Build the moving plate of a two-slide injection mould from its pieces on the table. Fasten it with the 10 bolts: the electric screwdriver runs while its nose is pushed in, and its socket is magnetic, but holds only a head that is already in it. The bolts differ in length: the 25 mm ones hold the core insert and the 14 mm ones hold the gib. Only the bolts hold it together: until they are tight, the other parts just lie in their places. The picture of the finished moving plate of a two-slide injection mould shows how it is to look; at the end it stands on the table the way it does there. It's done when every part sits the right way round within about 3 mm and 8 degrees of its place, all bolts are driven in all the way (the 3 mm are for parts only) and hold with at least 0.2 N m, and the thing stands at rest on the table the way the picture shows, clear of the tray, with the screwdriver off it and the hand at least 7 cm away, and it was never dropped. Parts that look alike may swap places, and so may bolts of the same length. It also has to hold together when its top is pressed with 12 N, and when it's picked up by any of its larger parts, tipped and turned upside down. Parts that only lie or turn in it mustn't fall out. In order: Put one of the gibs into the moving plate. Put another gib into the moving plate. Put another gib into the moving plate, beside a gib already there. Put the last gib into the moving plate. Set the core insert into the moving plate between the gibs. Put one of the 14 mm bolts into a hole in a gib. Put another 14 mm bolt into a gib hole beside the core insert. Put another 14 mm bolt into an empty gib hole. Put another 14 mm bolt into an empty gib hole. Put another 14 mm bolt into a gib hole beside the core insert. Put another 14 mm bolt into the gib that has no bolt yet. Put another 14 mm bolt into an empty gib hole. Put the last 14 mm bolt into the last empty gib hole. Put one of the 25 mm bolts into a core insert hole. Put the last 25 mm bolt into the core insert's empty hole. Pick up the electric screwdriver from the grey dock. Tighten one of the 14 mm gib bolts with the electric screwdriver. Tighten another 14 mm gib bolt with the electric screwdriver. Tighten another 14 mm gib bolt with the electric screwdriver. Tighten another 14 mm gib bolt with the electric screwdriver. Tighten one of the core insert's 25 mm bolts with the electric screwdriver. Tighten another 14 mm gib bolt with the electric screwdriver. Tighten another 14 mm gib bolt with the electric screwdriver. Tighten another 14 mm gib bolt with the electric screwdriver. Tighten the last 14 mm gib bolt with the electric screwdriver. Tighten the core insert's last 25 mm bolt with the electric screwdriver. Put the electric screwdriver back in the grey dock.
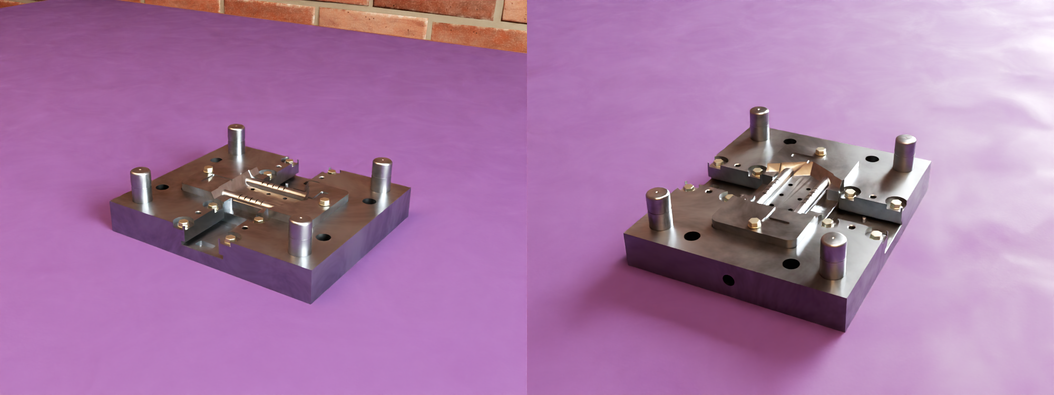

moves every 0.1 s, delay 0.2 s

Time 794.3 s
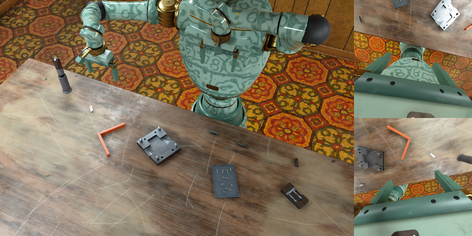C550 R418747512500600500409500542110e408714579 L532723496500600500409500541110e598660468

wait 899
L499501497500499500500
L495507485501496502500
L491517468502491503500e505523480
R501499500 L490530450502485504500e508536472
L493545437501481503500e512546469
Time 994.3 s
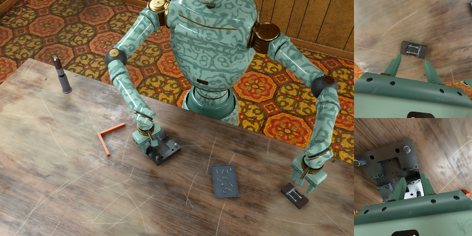C550 R461811465500600499422500438038e431739529 L607791407500600499441500581060e630732478

R499501500
hold
R500499501
R501500501
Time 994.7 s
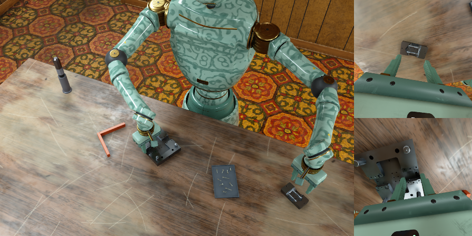C550 R461811465500600500422500438038e431740528 L607791407500600499441500581060e630732478

R500501500
R500502500
R500503500
hold
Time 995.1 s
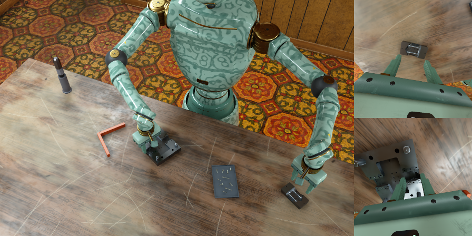C550 R461812465500600500422500438038e431740528 L607791407500600499441500581060e630732478

R500501500
hold
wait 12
R500501500500500500514
R500501500500500500509
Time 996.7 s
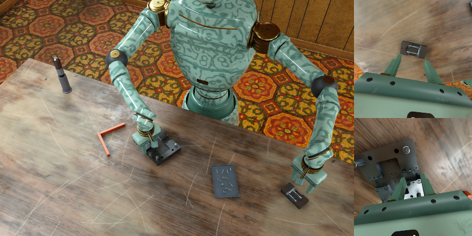C550 R461812465500600500422500438038e431740528 L607791407500600499441500581060e630732478

hold
hold
hold
hold
hold
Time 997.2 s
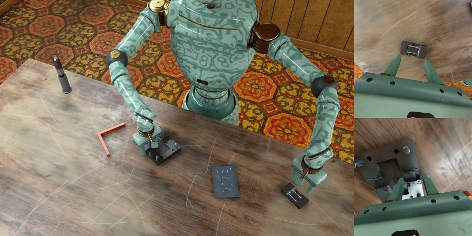C550 R461813465500600500422500438047e431741528 L607791407500600499441500581060e630732478

R500499501
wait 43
R500498500 L500501501500500500540
R500497500 L500506501500500500540
R500493501 L500512502500500500536
R500488501 L500518502
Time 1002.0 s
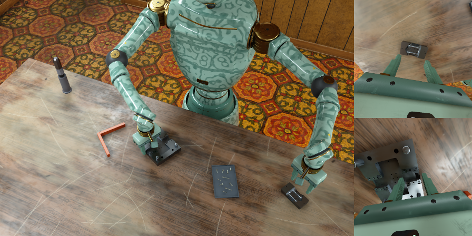C550 R461812465500600500422500438047e431740528 L607791407500600499441500581074e630732478

R500481501 L500520503
R501475501e495482499 L500516502
R501474500 L500510502
R500479500
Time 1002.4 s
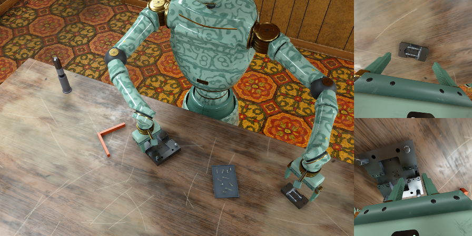C550 R461808465500600500422500438047e430738528 L607798408500600500441500581110e630735478

R499486500
R500494501
hold
hold
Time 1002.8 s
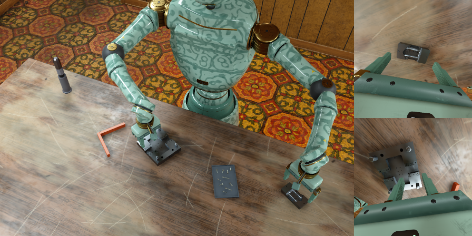C550 R461799465500600500422500438047e429732528 L607801408500600499441500581110e630736478

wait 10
L500500500
L500503500
L500506500
L500511500
